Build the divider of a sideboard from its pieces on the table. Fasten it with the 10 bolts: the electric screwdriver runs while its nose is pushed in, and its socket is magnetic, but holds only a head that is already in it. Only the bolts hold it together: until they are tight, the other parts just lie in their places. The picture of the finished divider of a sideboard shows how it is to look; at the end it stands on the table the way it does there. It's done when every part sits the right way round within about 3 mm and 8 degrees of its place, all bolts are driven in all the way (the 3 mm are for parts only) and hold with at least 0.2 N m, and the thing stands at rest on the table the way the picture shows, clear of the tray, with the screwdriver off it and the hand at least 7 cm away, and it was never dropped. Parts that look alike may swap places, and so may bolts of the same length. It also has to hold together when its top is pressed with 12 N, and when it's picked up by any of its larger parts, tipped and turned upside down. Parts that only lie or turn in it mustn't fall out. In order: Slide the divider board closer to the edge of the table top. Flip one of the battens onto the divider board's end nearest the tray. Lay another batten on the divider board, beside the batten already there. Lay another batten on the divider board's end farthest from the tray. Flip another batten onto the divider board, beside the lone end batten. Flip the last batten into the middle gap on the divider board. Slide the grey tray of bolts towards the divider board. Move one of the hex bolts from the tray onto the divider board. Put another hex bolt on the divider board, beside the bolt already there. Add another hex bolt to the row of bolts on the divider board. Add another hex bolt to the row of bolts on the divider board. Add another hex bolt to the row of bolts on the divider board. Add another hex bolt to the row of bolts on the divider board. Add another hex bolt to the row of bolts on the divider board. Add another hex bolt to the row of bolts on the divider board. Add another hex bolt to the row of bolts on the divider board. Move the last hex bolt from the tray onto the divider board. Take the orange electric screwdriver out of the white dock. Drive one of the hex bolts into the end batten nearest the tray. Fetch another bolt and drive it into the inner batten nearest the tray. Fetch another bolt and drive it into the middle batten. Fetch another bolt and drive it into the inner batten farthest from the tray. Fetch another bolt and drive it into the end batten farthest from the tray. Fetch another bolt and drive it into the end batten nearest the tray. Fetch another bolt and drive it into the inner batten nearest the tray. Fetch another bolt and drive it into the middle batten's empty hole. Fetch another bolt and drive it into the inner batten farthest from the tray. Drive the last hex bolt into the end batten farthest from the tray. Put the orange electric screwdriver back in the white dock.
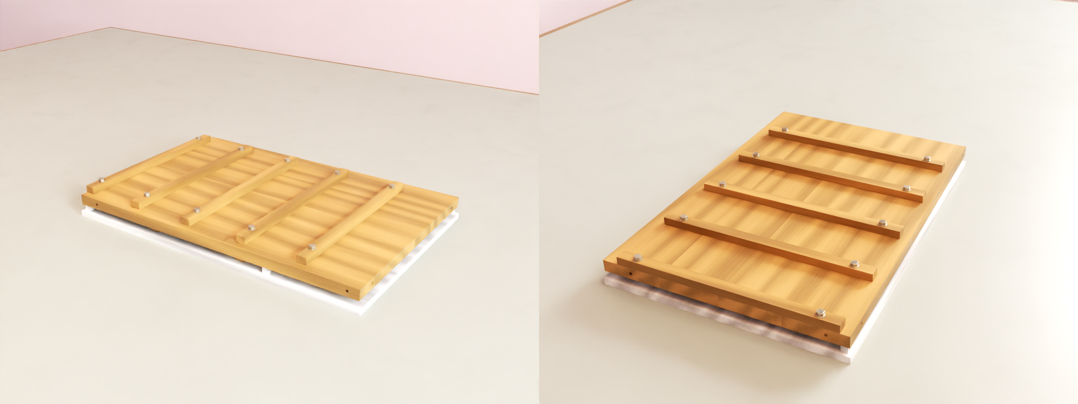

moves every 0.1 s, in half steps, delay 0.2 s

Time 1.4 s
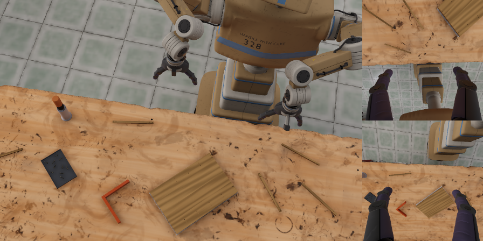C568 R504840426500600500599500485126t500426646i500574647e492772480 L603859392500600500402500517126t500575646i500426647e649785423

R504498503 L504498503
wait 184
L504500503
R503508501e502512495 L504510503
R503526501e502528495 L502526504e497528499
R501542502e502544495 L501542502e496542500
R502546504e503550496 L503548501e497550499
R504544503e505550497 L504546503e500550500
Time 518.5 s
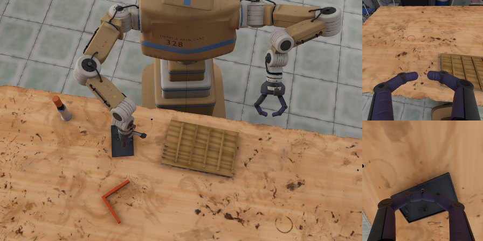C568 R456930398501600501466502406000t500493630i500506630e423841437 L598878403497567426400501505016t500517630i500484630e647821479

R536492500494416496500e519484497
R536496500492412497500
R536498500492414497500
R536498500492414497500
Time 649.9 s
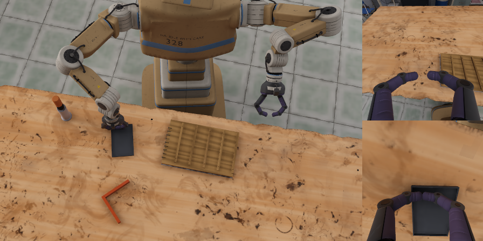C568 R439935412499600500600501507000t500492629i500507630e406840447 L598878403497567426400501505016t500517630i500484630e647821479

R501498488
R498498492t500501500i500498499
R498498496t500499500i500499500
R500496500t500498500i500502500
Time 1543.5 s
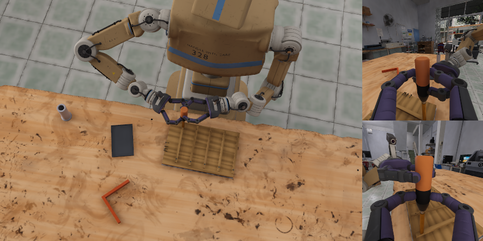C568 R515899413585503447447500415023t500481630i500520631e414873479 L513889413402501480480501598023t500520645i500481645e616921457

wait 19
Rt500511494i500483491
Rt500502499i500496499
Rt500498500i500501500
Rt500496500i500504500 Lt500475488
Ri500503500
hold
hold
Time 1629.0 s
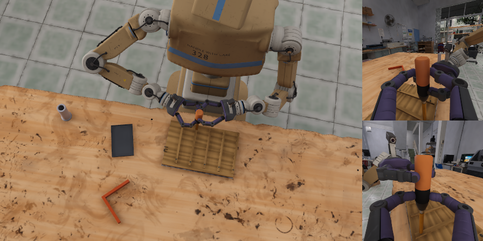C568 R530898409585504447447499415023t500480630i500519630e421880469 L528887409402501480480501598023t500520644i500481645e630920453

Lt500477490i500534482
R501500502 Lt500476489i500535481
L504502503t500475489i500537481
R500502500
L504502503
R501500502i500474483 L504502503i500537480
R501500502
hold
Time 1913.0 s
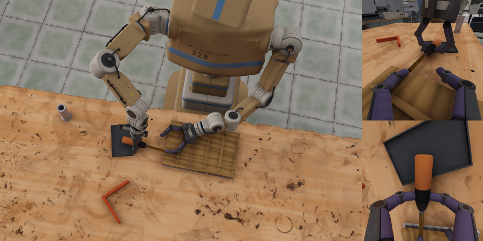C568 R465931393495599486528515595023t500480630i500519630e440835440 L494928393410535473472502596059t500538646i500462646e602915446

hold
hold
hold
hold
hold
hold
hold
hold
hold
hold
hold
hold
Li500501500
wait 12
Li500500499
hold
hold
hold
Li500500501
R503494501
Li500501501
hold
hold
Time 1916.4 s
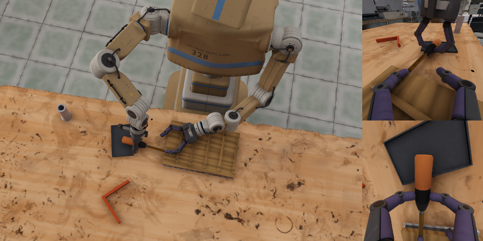C568 R465931393495599486528515595023t500480630i500519630e441835440 L494928394410535473472502596059t500538646i500462646e602915446

R504496503
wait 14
R504496500
R509496500
R511494499
R513494498
hold
R509496500499500498500 Li500501501
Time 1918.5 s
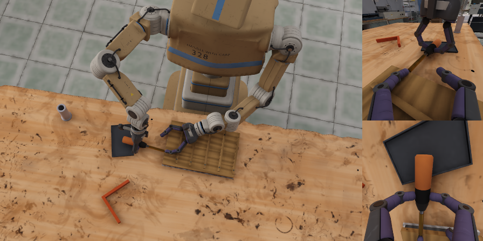C568 R466931393495599486528515595023t500480630i500519630e441835440 L494928393410535473472502596059t500538646i500462647e602915446

hold
R504494500
R503494501
R501496502t500514492 Li500502500
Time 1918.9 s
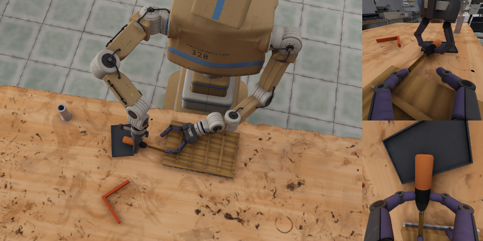C568 R466931393495599486528515595023t500480630i500519630e441835439 L494928393410535473472502596059t500538646i500462647e602915446

hold
hold
Li500502499
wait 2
Li500503499
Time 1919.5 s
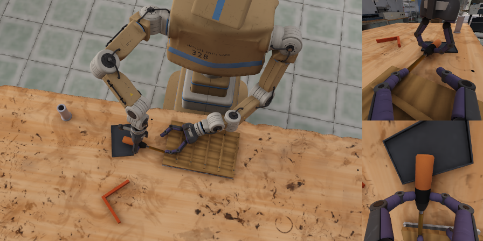C568 R466931392496599486528515595023t500480630i500519630e441835440 L494928393410535473472503596060t500538646i500461647e602915446

hold
hold
hold
Li500504500
hold
hold
hold
hold
Li500504500
hold
Li500505500
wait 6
Li500505500
R501496502 L504504503
L504502503
L503500505
R502496504 L503498505i500505499
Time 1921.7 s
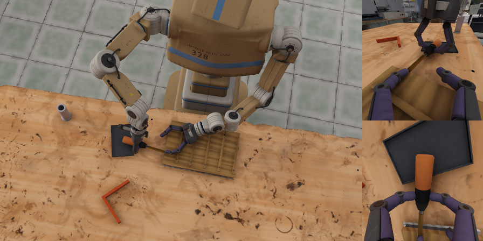C568 R466931392496599486528515595023t500480630i500519630e440835440 L494927393410535473472502596059t500538646i500462647e602915446

L503496505
L502494504i500504499
L501490502
R499494503 L502488499i500498500
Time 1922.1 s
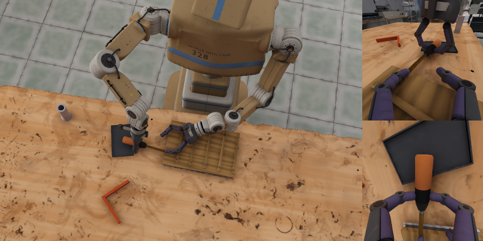C568 R466931393496599486528515595023t500480630i500520630e440835440 L494927394410535473472502596057t500538646i500464647e602915446

R497494504 L501488497i500496500
R494496505 L503490496
R492496506 L503490496
R489494505 L503492496
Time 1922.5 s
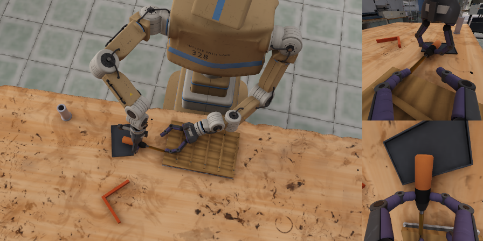C568 R465931393496599486528515595023t500480630i500520630e440835440 L494926393410536474472501596056t500538646i500465646e601915446

R489496505 L503494496
R491496505 L503496496
R494496505
R497496504
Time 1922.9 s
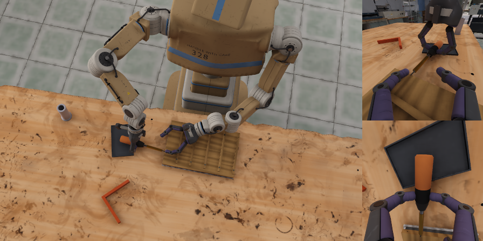C568 R463931393496599486528515595023t500480630i500520630e438835442 L494925392410536474472501596058t500538646i500463646e601914445

hold
hold
hold
hold
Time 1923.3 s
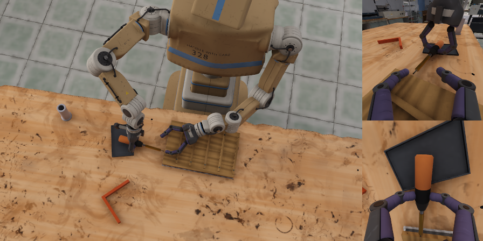C568 R462931394496599486528515595023t500480630i500520630e437835442 L494925392410536474472501596058t500538646i500463646e601914444

hold
hold
hold
hold
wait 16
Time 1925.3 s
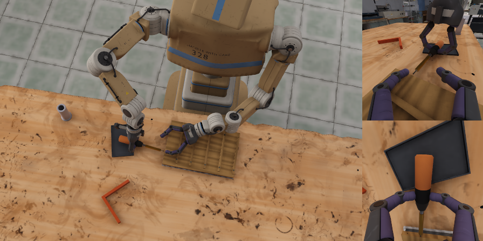C568 R462931394496599486528515595023t500480630i500520630e437835442 L494925392410536474472501596058t500538646i500463646e601914444

hold
hold
hold
hold
hold
hold
hold
Rt500513493
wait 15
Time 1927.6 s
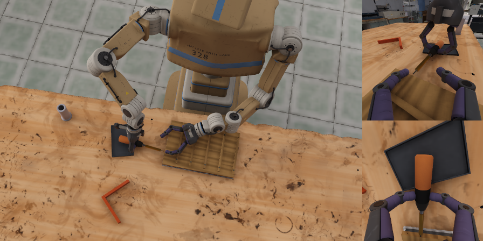C568 R462931394496599486528515595023t500480630i500519630e437835442 L494925392410536474472501596058t500538646i500463646e601914444

hold
hold
hold
hold
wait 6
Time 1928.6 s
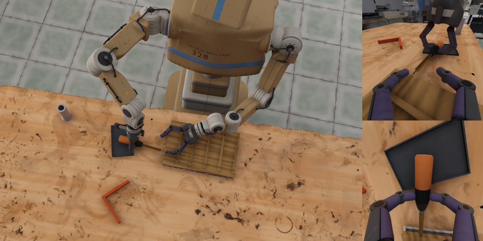C568 R462931394496599486528515595023t500480630i500519630e437835442 L494925392410536474472501596058t500538646i500463646e601914444

hold
hold
hold
hold
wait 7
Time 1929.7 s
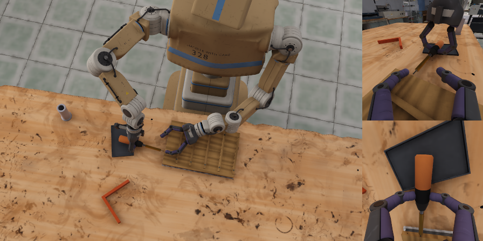C568 R462931394496599486528515595023t500480630i500519630e437835442 L494925392410536474472501596058t500538646i500463646e601914444

hold
hold
hold
hold
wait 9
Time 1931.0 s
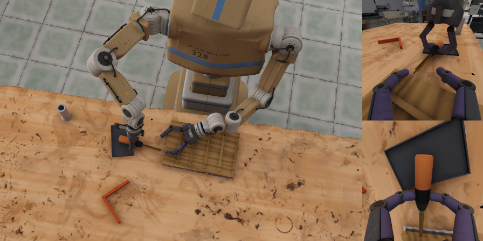C568 R462931394496599486528515595023t500480630i500519630e437835442 L494925392410536474472501596058t500538646i500463646e601914444

R501492502 L508492503
R499488503 L515486504
R498478505 L526472507
R499468507 L538458512
R503458505499502498500 L552452514501500502500
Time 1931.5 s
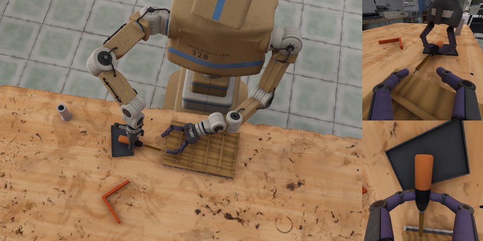C568 R461930394496599486528515595023t500480630i500519630e437835442 L495923392410536474472501596058t500538646i500463646e602914444

R510448506497504495500 L567448513500500504500
R527444504494510488500 L575450511498502505500
R545446504491518478500 L581454510497504508500
R561452505488524468500 L586462510498504510500
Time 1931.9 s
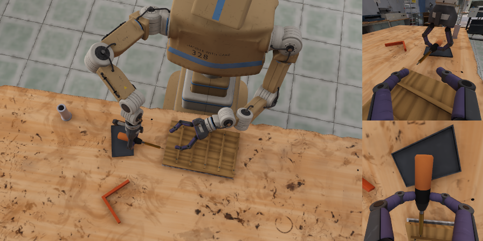C568 R462922395497599485530515594023t500480630i500519630e435830445 L506914394410534473472501596058t500538646i500463646e609916445

R574456505487528462500 L589468511499504512500
R575462507490532458500 L590468510497504513500
R575468507494532454500 L593466511497504513500
R572472509499532453500e475524522 L592464509497506513500
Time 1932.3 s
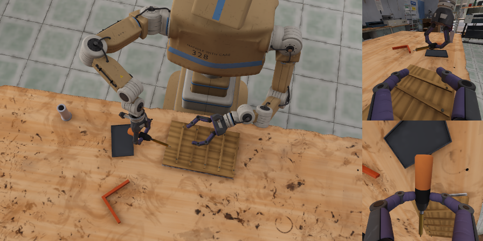C568 R474912395515596475548515586023t500480630i500519630e429830451 L524906396408528474473501596058t500538646i500463646e622917445

R567474509502532454500 L589464509497506513500
R566476507503532453500 L591464512497504513500
R562478507508528453500 L590462515497504513500
R560482508511528454500 L590464515497504513500
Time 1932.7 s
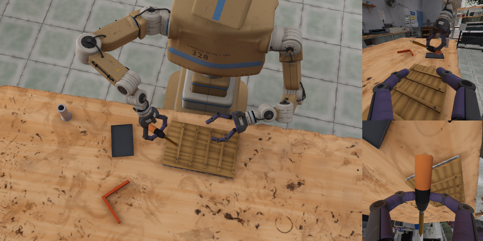C568 R490906396539586467571496571023t500480630i500519630e424835456 L544898398405520476476501597058t500538646i500463646e640915448

R560484508512530453500 L591468512497504513500
R559484506515528454500 L590466510497504513500
R554484504518526455500e496532500 L590464510496504513500e547478539
R554486504519526454500 L585466509496504513500
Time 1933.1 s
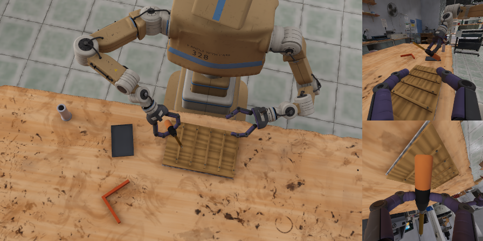C568 R504903397557572461578466552023t500480630i500519630e421842458 L564891401403512477477500597058t500538646i500463646e656911456

R555488503521526453500 L576470509497504513500
R555486502524526454500 L555478506
R553486502525524456500 L531486504498502505500
R552488505525524456500 L514492502
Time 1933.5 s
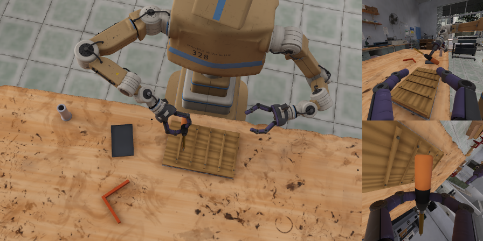C568 R517899398571556458570435530023t500480630i500519630e421850457 L582884403402503480480501598058t500538646i500463646e665906464

R550488506528522457500 L505494502
R550490506528522457500i500480489e517540485
R550490506528520457500
R550492506530520458500i500481489
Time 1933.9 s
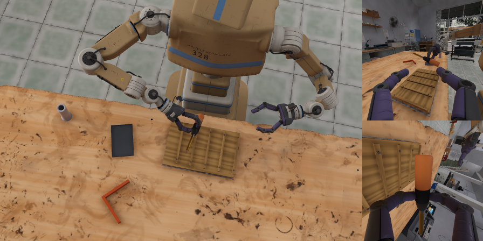C568 R530896398580539454544410500023t500480630i500519630e424861454 L586882403402501480480501598058t500538646i500463646e667905466

R548494507530520458500
R547496508531520460500
R547494508531518460500
R547494505533516459500
